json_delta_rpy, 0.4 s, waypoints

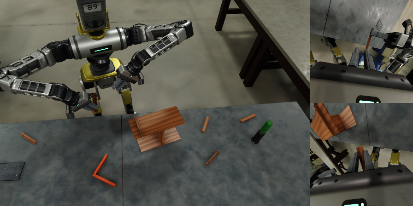R 382 -125 1020, 0 58 -82, -19 -80 -57, 17. L 344 8 1085, 0 -70 -71, 0 -71 70, 16. Base. Camera 1083 -109 1880, -57 26 -78, 38 92 3

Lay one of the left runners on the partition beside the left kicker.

{"right": {"position": {"x": 1.1, "y": 68.0, "z": 34.3}, "rotation": {"roll": 8.1, "pitch": -6.9, "yaw": 7.2}, "grip": 0.00}, "left": {"position": {"x": 0.6, "y": -3.1, "z": -2.9}, "rotation": {"roll": -0.1, "pitch": -0.1, "yaw": 0.1}}, "base": {"forward": 0.0, "left": 0.1, "turn_left": 0.0}}
